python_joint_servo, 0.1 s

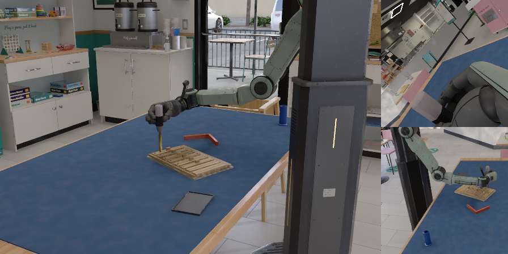R joints -59 21 62 79 -72 -5, 140 606 182, -97 16 -19, 18 98 -10, 23, tips 16 35 148, 29 76 150, 8 78 150, -14 52 67. Torso joints 705. Base. Camera -1552 682 637, 95 -12 -28, -12 -99 -1
arm.servo_j([-1.038, 0.374, 1.081, 1.384, -1.260, -0.088])
arm.gripper.move(0.023)
arm.move_thumb(0.016, 0.035, 0.148)
arm.move_index(0.029, 0.076, 0.150)
arm.move_middle(0.008, 0.078, 0.150)
arm.move_ring(-0.014, 0.052, 0.067)
torso.move(0.705)
base.move(0.000, 0.000, 0.000)

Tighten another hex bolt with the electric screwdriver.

arm.servo_j([-1.038, 0.374, 1.082, 1.384, -1.261, -0.087])
arm.gripper.move(0.008)
arm.move_thumb(0.023, 0.074, 0.132)
arm.move_index(0.028, 0.056, 0.143)
arm.move_middle(0.007, 0.059, 0.141)
